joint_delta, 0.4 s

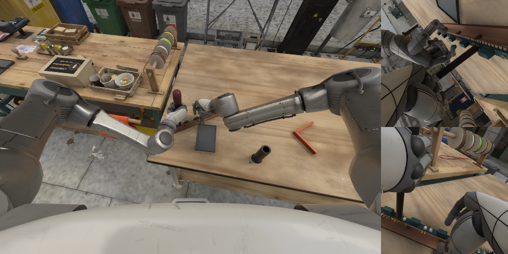R joints 65 44 -104 106 12 -37 104, 577 -33 37, -10 23 -97, 93 38 0, 21, tips 15 25 122, 17 77 123, 7 47 80, -11 44 71. L joints 62 38 -115 109 -38 -86 35, 596 87 139, 92 39 -8, -38 92 10, 0, tips 23 -67 113, 22 -45 68, 6 -43 69, -10 -41 63. Torso joints 756. Base. Head 0 58. Camera 124 0 679, 53 0 -85, 0 -100 0

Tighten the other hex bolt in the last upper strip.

R498499500497498501500499t500500500i500500500m500500499r500500500 L499493494491499496506500t501495497i500498498m500496497r499496497 T502 B500500500
